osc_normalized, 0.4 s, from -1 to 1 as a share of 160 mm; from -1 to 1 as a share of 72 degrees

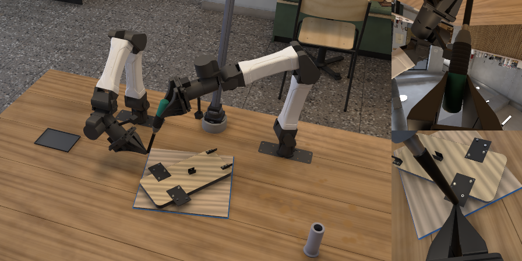R 323 -159 93, 11 71 -70, 99 -11 5, 1. L 295 -96 259, 57 -79 -24, 81 59 -3, 30. Camera 1355 363 1150, -73 -24 -64, -32 95 1

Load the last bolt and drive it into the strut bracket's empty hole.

[0.025, -0.004, 0.011, -0.038, 0.056, 0.207, 1.00, 0.009, 0.004, 0.008, 0.033, -0.060, -0.210, 0.48]
